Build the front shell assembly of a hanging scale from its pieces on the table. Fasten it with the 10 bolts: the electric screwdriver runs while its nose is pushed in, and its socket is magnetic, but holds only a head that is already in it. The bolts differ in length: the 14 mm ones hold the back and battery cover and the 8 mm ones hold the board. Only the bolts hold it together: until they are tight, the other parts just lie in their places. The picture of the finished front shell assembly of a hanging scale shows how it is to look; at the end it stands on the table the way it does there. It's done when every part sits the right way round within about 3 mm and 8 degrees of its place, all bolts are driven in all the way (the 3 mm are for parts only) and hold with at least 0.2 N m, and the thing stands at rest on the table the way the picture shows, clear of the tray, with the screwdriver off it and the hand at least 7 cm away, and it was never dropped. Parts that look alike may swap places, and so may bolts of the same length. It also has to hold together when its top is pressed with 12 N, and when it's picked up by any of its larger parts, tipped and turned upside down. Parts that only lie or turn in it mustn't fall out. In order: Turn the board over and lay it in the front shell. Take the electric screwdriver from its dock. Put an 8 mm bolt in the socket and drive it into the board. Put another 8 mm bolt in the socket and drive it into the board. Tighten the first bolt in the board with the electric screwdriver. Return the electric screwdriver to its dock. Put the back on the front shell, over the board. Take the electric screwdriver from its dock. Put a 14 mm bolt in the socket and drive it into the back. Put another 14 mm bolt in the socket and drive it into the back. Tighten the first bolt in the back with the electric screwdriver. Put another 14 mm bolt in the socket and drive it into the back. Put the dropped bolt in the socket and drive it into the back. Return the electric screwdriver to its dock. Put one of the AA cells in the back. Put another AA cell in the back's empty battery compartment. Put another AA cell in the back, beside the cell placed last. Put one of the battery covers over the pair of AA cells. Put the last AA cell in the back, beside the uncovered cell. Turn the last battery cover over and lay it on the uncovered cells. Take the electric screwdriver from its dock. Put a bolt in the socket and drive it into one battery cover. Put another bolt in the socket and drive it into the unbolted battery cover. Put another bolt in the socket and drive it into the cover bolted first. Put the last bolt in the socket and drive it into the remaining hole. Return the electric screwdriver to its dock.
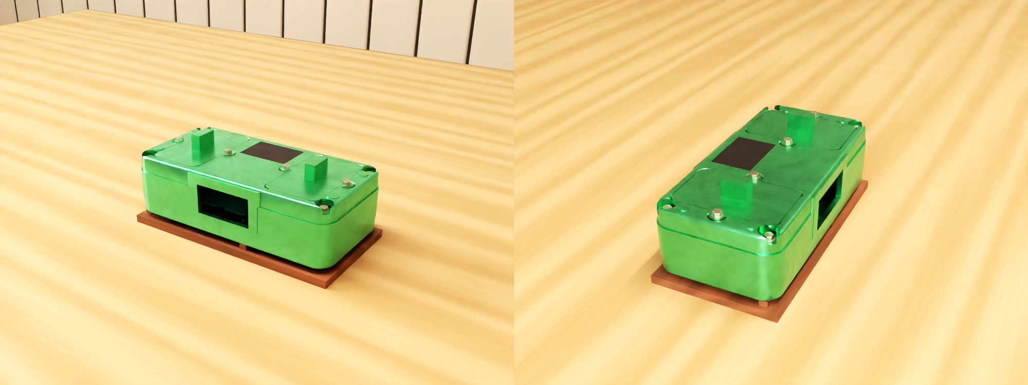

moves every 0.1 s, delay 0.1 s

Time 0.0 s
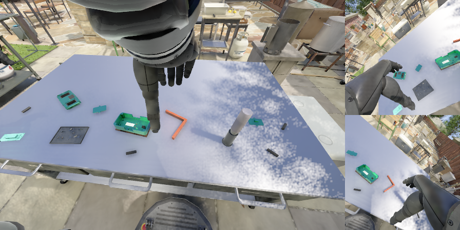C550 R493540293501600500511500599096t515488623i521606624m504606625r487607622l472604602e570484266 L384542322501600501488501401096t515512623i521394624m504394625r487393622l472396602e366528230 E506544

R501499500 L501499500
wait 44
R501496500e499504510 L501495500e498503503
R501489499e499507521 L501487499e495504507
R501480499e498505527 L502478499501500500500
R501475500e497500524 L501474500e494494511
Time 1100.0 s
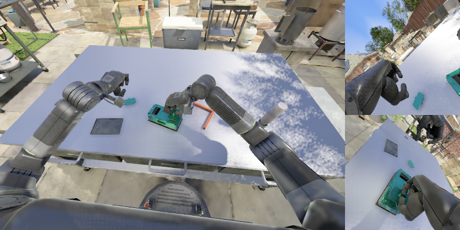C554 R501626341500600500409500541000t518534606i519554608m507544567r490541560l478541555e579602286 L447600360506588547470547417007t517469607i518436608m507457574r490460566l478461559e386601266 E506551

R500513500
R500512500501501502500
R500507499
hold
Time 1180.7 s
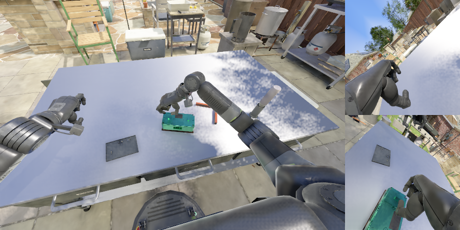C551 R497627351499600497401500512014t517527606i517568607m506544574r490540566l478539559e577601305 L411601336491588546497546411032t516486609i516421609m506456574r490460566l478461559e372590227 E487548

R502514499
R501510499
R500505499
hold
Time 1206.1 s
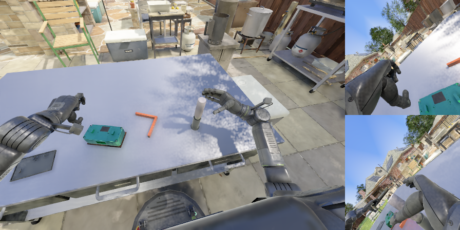C551 R542598348403493478479483596096t515488623i521606624m504606626r488607622l472602604e591622260 L410600336491588546497546411032t516486609i516421609m506456574r490460566l478461559e372590228 E487548

R463500491
R467499491
R471500492
R478499494
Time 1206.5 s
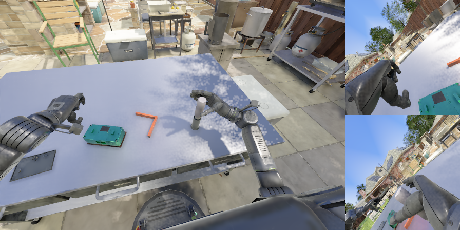C551 R528598345403493478479483596096t515488623i521606624m504606626r488607622l472602604e587625257 L410600336491588546497546411032t516486609i516421609m506456574r490460566l478461559e372590228 E487548

R484500496
R488499496
R490499497
R493499498
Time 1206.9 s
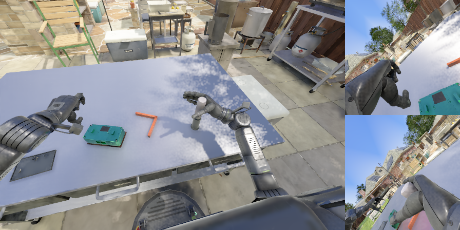C551 R521598343403493478479483596096t515488623i521606624m504606626r488607622l472602604e584627256 L410600336491588546497546411032t516486609i516421609m506456574r490460566l478461559e372590228 E487548

hold
hold
R499499499500500501500
hold
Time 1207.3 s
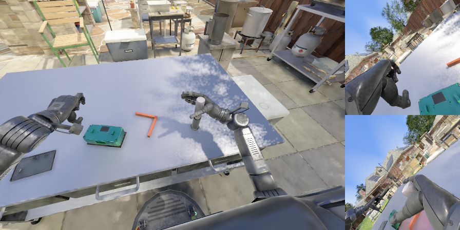C551 R519598342403493478479483596096t515488623i521606624m504606626r488607622l472602604e584627256 L410600336491588546497546411032t516486609i516421609m506456574r490460566l478461559e372590228 E487548

hold
hold
Ri500499501
Rt503507502i500485503m500494500r500499500
Rt509522504i500451494m500469495r500480501l500498501
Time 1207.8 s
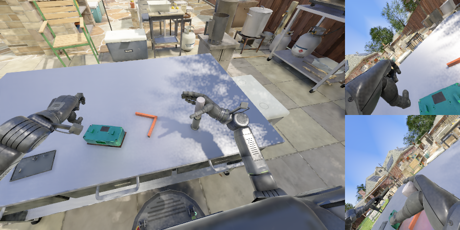C551 R519598342403493478480483596096t515488623i521606624m504606626r488607622l472602604e584627256 L410600336491588546497546411032t516486609i516421609m506456574r490460566l478461559e372590228 E487548

Rt514559493i499436466m501439468r501442484l502469505
Rt515564482i499457439m501445446r502433453l506438485
Rt510546480i499487450m501472448r503458440l506442454
Rt503523485i500504474m500495471r501488459l501471448
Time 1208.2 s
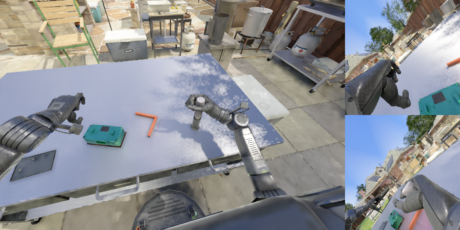C551 R519598342403493478480483596000t530540620i520538591m505545594r489548604l477566607e584627256 L410600336491588546497546411032t516486609i516421609m506456574r490460566l478461559e372590228 E487548

Rt502510491i500505483m500499487
Rt501508493i501506483m500500486r500502484l502504479
Rt500507494i501508484m500501485r500503483l501506478
Rt500505496i501509483m500502484r500504481l502506478
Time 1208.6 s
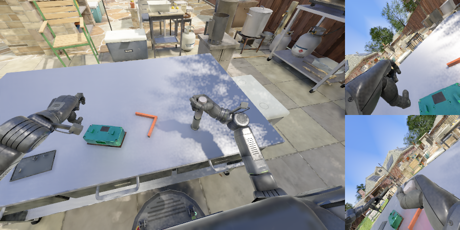C551 R519598343403493478480482596000t535560606i520537578m505538578r490534575l476533574e584627256 L410600336491588546497546411032t516486609i516421609m506456574r490460566l478461559e372590228 E487548

Rt500503498i500509481m500503483r500505480l502507477
Rt499504497i500510482m500503482r500506479l501509475
Rt499505497i500509480m500504481r500507478l502509475
Rt499506497i501510481m500505480r500510477
